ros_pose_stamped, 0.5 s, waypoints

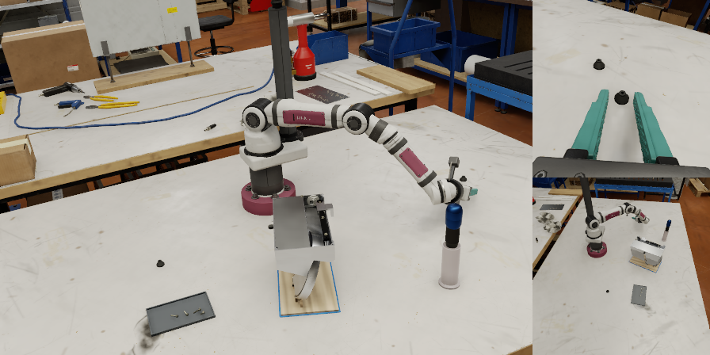R 285 520 24, -46 79 -41, 86 51 0, 32. Camera 1382 -471 818, -85 29 -45, 37 92 -10
pose: {position: {x: 0.2854, y: 0.5202, z: 0.0240}, orientation: {x: -0.419, y: -0.729, z: -0.268, w: 0.470}}
gripper: {position: 0.0325}

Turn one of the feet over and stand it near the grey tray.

pose: {position: {x: 0.2785, y: 0.5358, z: 0.0119}, orientation: {x: -0.419, y: -0.729, z: -0.270, w: 0.470}}
